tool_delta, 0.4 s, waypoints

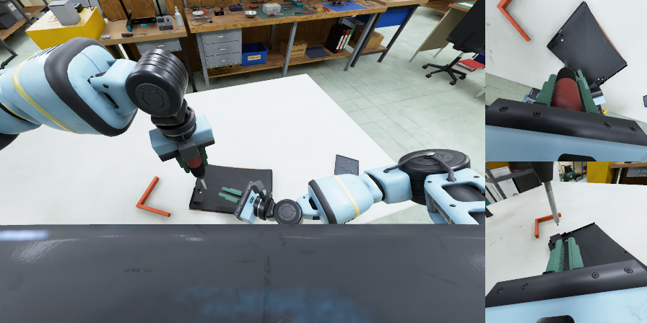R -58 489 206, -85 30 42, 42 -7 90, 10. L -118 340 221, 1 100 -2, 90 0 43, 36. Base. Head 0 56. Camera 1365, 0 83 56, 100 0 0

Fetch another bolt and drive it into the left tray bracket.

R461572428533483458501 L555477536501500552464 B500500500
